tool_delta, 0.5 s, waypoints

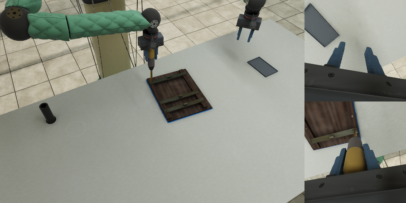R -14 771 943, 0 100 1, -94 0 -35, 35. L 479 784 1112, 0 100 -1, -93 0 37, 44. Base. Camera 966, -1 76 65, 100 1 0

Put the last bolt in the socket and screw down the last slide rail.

R500501505499500500491 L500500500 B500500500
